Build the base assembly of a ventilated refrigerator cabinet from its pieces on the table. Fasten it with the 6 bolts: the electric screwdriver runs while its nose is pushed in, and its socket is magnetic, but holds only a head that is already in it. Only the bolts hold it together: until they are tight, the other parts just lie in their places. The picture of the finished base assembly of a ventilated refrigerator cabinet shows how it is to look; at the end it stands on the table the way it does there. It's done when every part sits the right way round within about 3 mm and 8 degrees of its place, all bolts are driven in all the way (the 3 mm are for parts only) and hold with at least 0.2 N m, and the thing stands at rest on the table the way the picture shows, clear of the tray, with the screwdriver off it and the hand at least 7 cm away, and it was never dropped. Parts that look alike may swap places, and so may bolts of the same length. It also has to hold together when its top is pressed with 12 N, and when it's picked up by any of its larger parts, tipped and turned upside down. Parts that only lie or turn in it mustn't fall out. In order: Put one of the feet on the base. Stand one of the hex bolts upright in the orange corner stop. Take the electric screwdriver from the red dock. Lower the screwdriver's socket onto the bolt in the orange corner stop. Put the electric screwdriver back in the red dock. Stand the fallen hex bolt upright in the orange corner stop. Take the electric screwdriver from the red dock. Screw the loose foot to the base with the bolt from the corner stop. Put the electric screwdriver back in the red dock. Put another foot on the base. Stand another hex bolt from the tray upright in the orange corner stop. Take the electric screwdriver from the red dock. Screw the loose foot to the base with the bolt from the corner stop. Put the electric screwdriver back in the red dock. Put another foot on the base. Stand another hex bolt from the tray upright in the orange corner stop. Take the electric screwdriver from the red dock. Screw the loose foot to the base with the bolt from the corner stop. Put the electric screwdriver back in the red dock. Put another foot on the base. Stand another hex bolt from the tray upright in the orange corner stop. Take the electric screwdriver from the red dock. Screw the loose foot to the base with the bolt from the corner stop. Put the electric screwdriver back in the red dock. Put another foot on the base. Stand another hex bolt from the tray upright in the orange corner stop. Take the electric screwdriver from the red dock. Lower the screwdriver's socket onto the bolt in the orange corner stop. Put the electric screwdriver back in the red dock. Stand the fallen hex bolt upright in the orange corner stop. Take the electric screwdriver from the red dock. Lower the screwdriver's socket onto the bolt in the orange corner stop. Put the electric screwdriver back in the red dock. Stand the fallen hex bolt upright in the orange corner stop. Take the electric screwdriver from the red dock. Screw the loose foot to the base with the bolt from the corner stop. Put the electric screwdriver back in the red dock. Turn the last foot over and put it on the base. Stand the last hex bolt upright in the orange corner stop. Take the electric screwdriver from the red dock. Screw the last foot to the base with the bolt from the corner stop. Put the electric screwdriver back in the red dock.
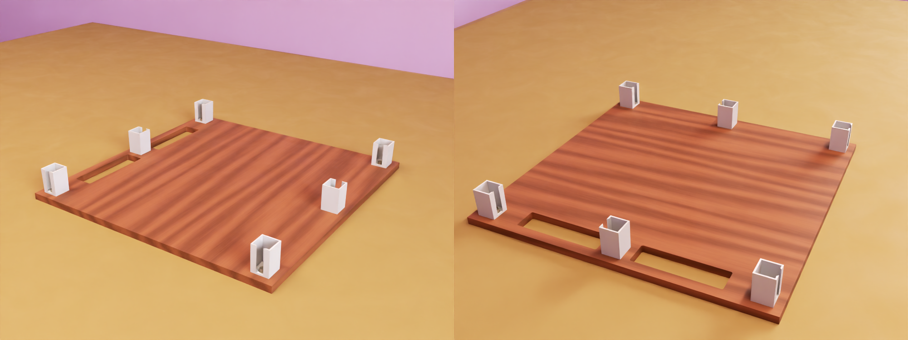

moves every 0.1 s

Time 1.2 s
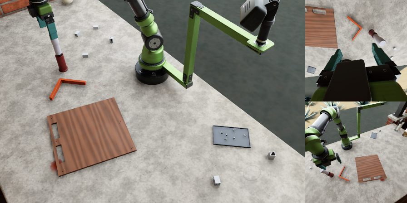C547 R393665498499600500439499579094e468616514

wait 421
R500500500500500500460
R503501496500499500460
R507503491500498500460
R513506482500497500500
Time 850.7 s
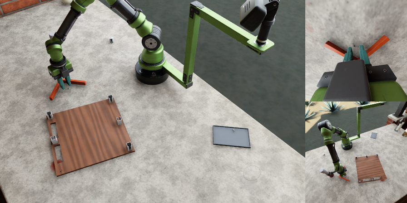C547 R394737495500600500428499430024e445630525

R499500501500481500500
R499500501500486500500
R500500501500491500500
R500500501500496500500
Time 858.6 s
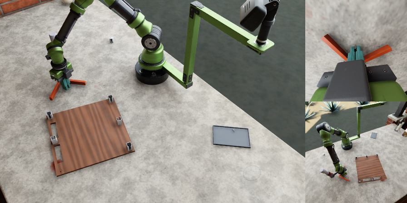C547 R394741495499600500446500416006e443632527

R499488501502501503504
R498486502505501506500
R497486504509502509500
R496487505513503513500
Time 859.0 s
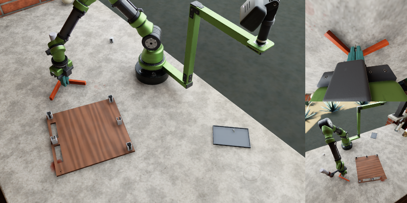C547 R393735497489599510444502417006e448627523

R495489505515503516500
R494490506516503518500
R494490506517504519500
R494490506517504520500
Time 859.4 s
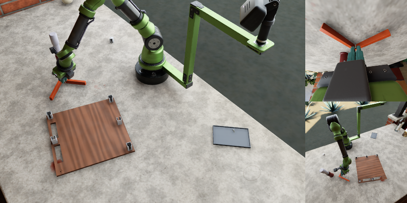C547 R391731499464587534439506421006e455623510

R494491506516504520500
R494492506516504520500
R494493507516503520500
R494494507516503520500
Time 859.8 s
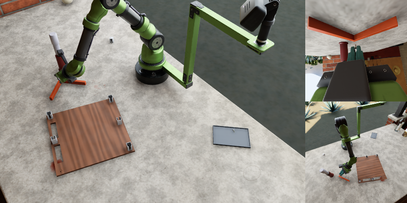C547 R388727502444562554433505425006e456626497

R494495507516503520500
R495497506515503519500e491524469
R496500505513502517500
R497505504511501514500
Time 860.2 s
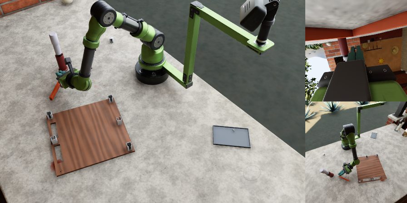C547 R386727504433533567430501429006e453636484

R498508503508501510500
R499509502504501506500
R500509501
R500506500
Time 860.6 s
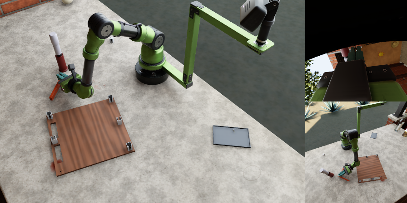C547 R386731505432524569429500430006e450644477

hold
hold
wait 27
R500501500
R500503500
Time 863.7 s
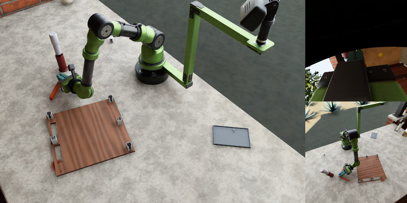C547 R386731505432524569429500430006e450644477

R500504501
R500505501
R499506502
R499504502
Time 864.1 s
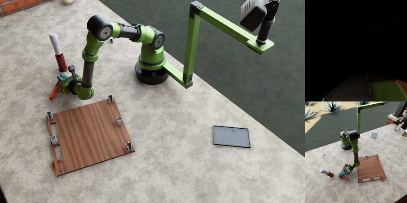C547 R386733505432524569429500430006e449646476

R499502502
R500500502
R499500501
R498500501
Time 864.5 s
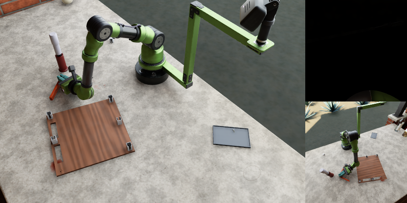C547 R385734506432524569429500430006e449646476

R497500500
hold
hold
R499500501
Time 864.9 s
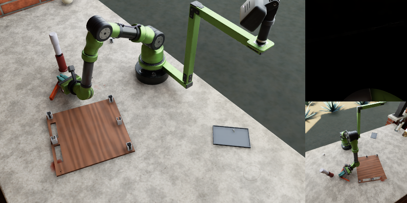C547 R385734506432524569429500430006e449646476

hold
hold
hold
hold
hold
hold
R499500501500500500514
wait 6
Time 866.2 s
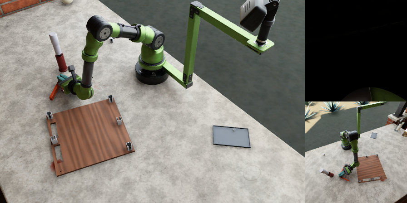C547 R385734506432525569429500430006e449646477

hold
hold
hold
hold
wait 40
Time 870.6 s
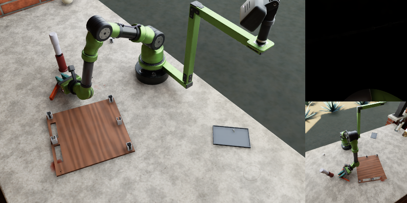C547 R385734506432524569429500430020e449646477

hold
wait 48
R501499499
R501497498
R503492497499500500500
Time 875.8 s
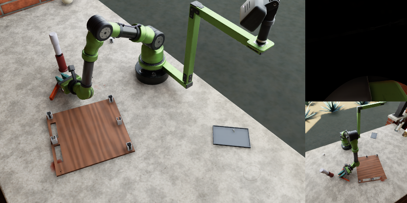C547 R385733506432524569429500430020e449646477

R505487498498500500540
R509483502495502498540
R514481508492504495540
R518481515487506493540
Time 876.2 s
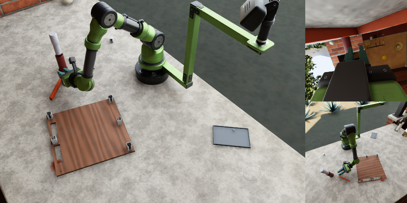C547 R390725508436534568426497432028e454636482

R521483520483508491540
R523485524480510490526
R524487526479511490500
R523489525479512490500
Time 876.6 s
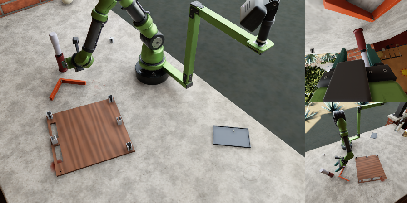C547 R400718518453562562416490446061e464620502

R521490523479513491500
R518491523479513492500
R515492522478513493500
R511492519478513494500
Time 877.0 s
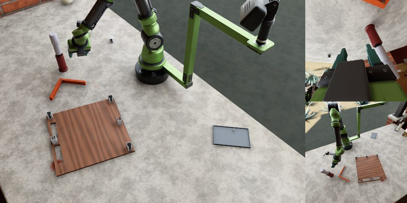C547 R408714528472585545406486468061e477613515

R507490517478513495500
R503489516478513496500
R499489514477513496500
R494488511477513497500
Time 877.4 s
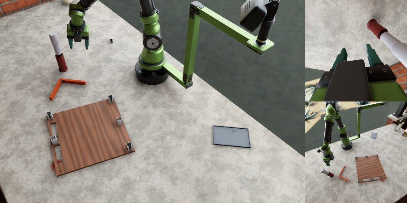C547 R408709535484597519402485492061e483611521

R490487509477512499500
R486487508477512499500
R483488507477512499500
R480488506477511500500
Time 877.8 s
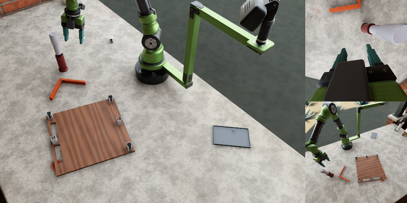C547 R402704539486598487402488515061e478613525

R478488505476511501500
R476489504476511501500
R476491503477510501500e474511514
R478494499481508501500
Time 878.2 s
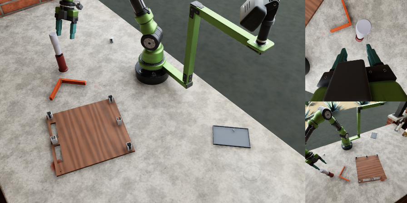C547 R391699540481588457406495533061e467617531

R480497493485506501500e480510506
R484501489490504500500
R488504486495502500500
R493504488498501500500
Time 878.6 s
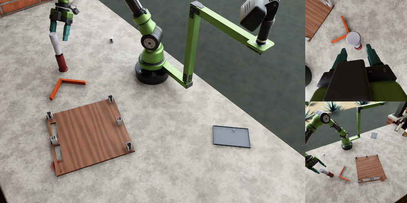C547 R385700535478582447408500538061e460620533

R497504492
R498502496
hold
hold
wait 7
